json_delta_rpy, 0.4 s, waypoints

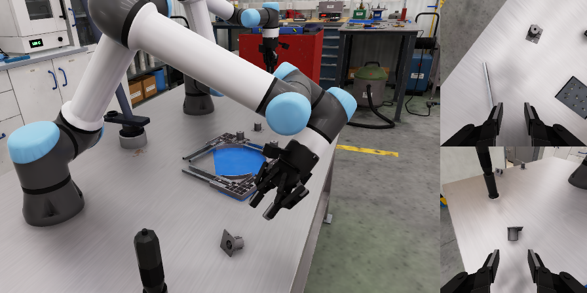R 617 -317 851, -43 -58 -69, -81 59 0, 46. L 333 675 919, 1 0 -100, 66 -75 1, 35. Camera 791 -895 1283, -39 81 -43, 91 41 -4

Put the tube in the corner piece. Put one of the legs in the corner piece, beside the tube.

{"right": {"position": {"x": 0.1, "y": 0.4, "z": 0.4}, "rotation": {"roll": 0.1, "pitch": -0.1, "yaw": 0.2}}, "left": {"position": {"x": -44.0, "y": 66.0, "z": -27.5}, "rotation": {"roll": 0.4, "pitch": 0.1, "yaw": 6.4}, "grip": 0.38}}
